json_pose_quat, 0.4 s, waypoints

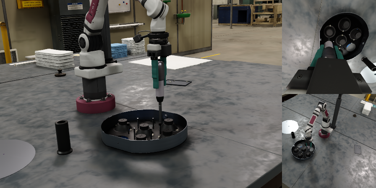R 394 12 168, 0 0 -100, 21 -98 0, 35. Camera 1169 -741 435, -73 63 -27, 66 75 -5
{"arm": {"position": [0.394, 0.012, 0.168], "rotation": [0.001, 0.995, 0.104, -0.001], "gripper": 0.035}}

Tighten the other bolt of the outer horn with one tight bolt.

{"arm": {"position": [0.394, 0.012, 0.164], "rotation": [0.001, 0.995, 0.103, -0.001], "gripper": 0.000}}
